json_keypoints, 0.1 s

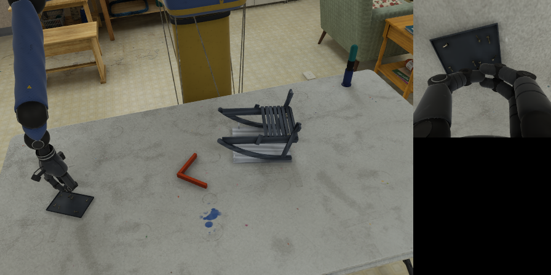R 766 -714 43, -4 3 -100, -69 -72 0, 0, tips 0 -6 157, 15 4 159, -15 5 160. Base. Camera 1747 -315 1038, -74 11 -66, 21 98 -7
{"arm": {"points": [770.0, -717.2, 163.3, 772.7, -706.3, 43.4, 758.9, -720.8, 43.4], "thumb": [0.0, -6.0, 157.3], "index": [15.2, 4.4, 158.7], "middle": [-15.2, 5.5, 159.6]}, "base": [0.0, 0.0, 0.000]}

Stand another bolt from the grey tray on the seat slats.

{"arm": {"points": [770.1, -718.2, 194.1, 772.6, -707.2, 74.2, 758.6, -721.5, 74.3], "thumb": [0.0, -3.3, 155.5], "index": [15.2, 2.9, 157.8], "middle": [-15.2, 1.9, 157.7]}}
